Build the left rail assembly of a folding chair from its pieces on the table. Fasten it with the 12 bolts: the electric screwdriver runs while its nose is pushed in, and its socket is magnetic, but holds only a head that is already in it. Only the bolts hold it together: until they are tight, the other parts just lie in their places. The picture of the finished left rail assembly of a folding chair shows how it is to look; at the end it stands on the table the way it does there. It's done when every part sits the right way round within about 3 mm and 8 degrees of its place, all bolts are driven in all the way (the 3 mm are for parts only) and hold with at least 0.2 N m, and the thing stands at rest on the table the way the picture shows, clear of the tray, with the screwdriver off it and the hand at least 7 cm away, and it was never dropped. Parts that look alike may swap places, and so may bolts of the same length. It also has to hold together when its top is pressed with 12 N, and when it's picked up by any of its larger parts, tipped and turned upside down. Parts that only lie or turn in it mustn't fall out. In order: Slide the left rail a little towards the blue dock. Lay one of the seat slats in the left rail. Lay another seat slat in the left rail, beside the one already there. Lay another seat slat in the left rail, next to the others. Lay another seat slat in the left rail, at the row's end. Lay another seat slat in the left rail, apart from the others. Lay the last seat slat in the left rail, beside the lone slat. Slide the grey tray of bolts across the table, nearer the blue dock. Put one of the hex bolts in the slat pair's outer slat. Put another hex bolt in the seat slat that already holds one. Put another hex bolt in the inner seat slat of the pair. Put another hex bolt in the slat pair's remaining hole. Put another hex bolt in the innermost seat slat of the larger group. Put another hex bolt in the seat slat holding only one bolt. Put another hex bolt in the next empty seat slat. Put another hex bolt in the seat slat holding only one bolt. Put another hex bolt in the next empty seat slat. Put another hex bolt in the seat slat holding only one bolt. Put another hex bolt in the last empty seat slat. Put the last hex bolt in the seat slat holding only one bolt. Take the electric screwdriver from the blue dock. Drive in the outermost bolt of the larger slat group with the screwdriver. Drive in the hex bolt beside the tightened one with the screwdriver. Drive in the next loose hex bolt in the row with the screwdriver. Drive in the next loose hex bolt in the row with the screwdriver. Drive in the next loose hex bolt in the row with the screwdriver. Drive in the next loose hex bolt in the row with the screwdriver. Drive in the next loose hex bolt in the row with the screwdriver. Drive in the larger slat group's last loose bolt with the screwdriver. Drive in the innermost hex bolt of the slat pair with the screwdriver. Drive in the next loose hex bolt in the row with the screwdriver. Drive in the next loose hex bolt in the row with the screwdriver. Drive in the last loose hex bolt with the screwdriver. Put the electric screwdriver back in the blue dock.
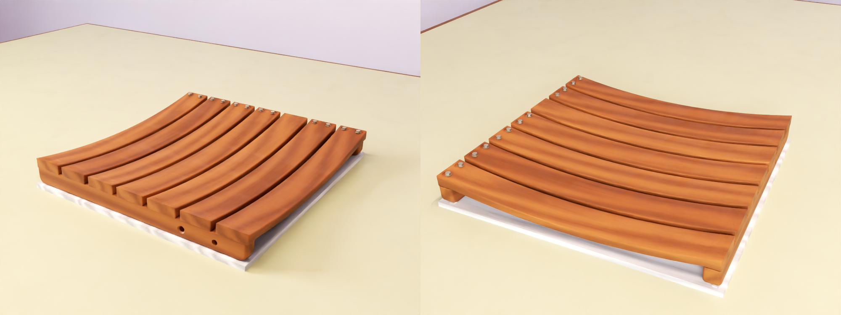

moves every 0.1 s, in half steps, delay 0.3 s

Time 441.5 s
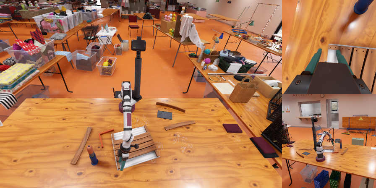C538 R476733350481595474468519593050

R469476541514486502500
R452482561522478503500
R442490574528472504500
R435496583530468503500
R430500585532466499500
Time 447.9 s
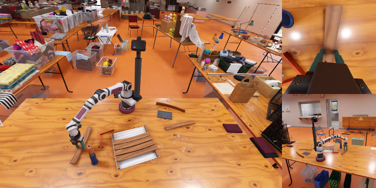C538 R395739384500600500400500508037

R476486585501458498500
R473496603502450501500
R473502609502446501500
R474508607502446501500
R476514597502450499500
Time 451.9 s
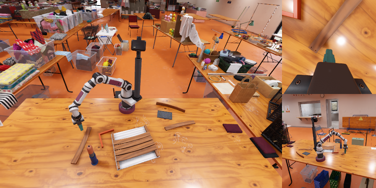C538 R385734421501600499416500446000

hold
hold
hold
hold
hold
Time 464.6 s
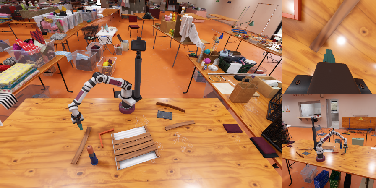C538 R385731420501600499413500451000

R499500470501564504540
R497502468498568506540
R497500470496568505500
R499500470496568505500
R497500470496568505500
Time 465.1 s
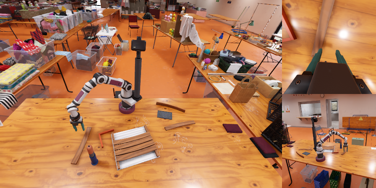C538 R385728415498600501400498491054

R497500470496566507500
R497500468494566506500
R497500468494566506500
R499502470492568506500
R499502470491566508500
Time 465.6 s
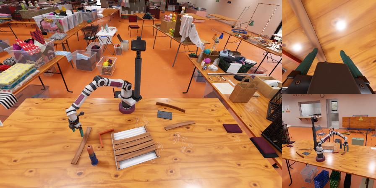C538 R384728406492600502417492556080

R499500470489566507500
R497500470489566507500
R496500472490562505500
R497500474490554505500
R498500480493542504500
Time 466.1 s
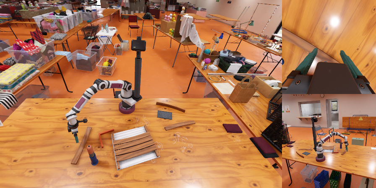C538 R384729399487599501460494591080

R498502487495528503500
R500502494497516503500
R501500496498506501500
hold
hold
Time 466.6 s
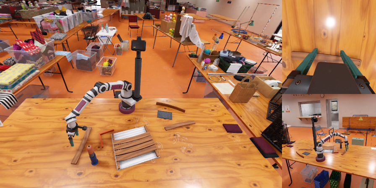C538 R383729393484599501503499600080

hold
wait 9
R502508501
R506520502
R510536501
R514546502500502500500
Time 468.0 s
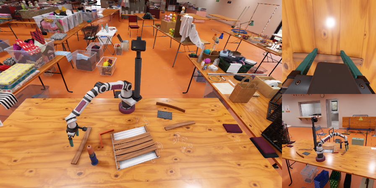C538 R384729392483599501505500600080

R514544502
R511538504
R513524500
R520512498
R528502498
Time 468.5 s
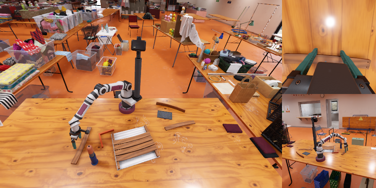C538 R386739393483599501506500600080

R534500498
R540498498
R542500500
R542500500
R540500498
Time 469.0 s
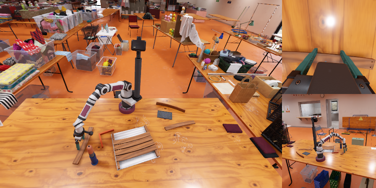C538 R394741392483599501506500600080

R532500497
R521500500
R512500502
hold
hold
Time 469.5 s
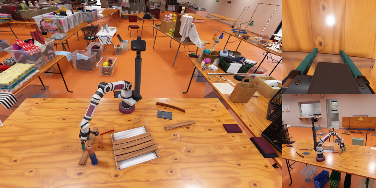C538 R403741392483598501506500600080

hold
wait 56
R498496499
R496488501
R494478500500498500500
R496470501502490499477
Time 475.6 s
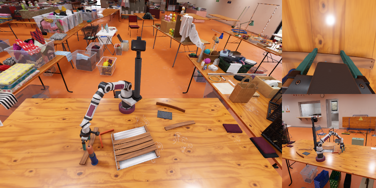C538 R404741392483599501506500600080

R498466499502480499500
R502470499505468497500
R507476498508454494500
R511484499509444492500
R513490500509438492500
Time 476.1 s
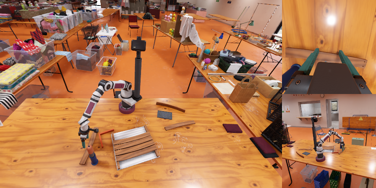C538 R403734392484599500496499600062

R513492500509434492500
R513494498509434492500
R511494499506432494500
R513494500504432493500
R513492500505432491500
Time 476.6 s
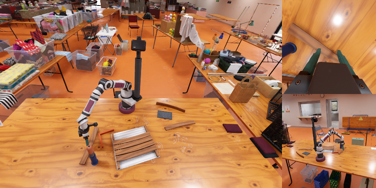C538 R406731392491600501440494580057

R513494500505434491500
R513494500502438492500
R511494499500444494500
R509496499500456494500
R504498499501470496500
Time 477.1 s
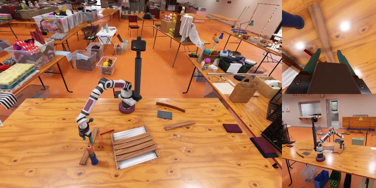C538 R409729392497600501407497536057

R502500501501482498500
hold
hold
hold
hold
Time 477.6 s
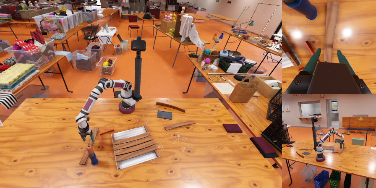C538 R410728392501600500400501506057

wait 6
R501502498
R500508494
R500518487
R498528479
R499536475
R497540476
R498538480
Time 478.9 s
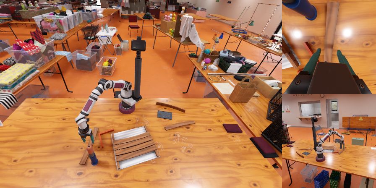C538 R410730390501600500400501507057

R499530489
R499522496
R501516498
R501510498
hold
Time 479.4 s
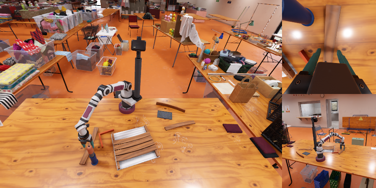C538 R410739385501600501400501507057

hold
R502500501500500500460
R500500500500500500460
R500500500500500500460
R500500500500500500460
R500500500500500500462
